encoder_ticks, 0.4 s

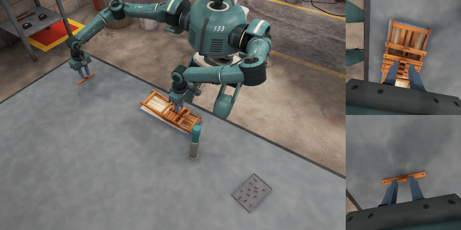R joints 89 72 -111 62 -80 71 -98, 434 -599 792, 0 0 -100, 100 -8 0, 28. L joints 104 17 -114 108 -83 67 -4, 380 27 846, 0 0 -100, 100 -1 0, 26. Torso joints 329. Base. Camera 1041 441 1704, -54 -36 -76, -56 83 0
3061,2873,788,2751,1143,2854,933,28,3231,2243,748,3280,1103,2807,2004,26,329,0,0,2048

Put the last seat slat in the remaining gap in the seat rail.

3040,2864,787,2740,1152,2834,929,28,3323,2273,842,3283,1222,2912,1968,26,329,0,0,2048
